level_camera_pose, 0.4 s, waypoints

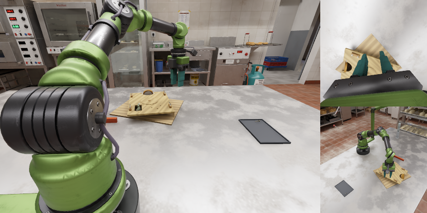R 79 200 691, 0 100 1, 63 1 -78, 36. Camera 314, -1 43 90, 100 1 0
R520550423500600501563501422036

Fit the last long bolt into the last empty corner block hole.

R548547395500600500538500407036
